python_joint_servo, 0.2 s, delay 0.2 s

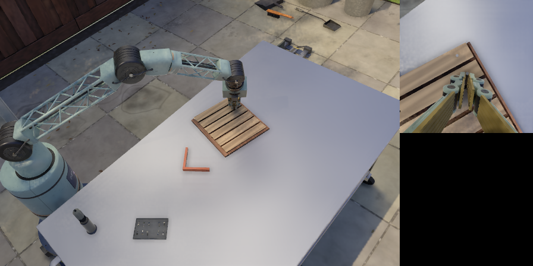R joints 6 62 56 20 60 -83, 1086 -2 45, 9 28 -95, 93 -37 -3, 6. Torso joints 10. Base. Camera 623 -1182 1404, 13 61 -78, 94 -33 -10
arm.servo_j([0.096, 1.079, 0.973, 0.347, 1.054, -1.449])
arm.gripper.move(0.006)
torso.move(0.010)
base.move(0.000, 0.000, 0.000)

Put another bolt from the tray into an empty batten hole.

arm.servo_j([0.097, 1.076, 0.977, 0.347, 1.054, -1.450])
arm.gripper.move(0.021)
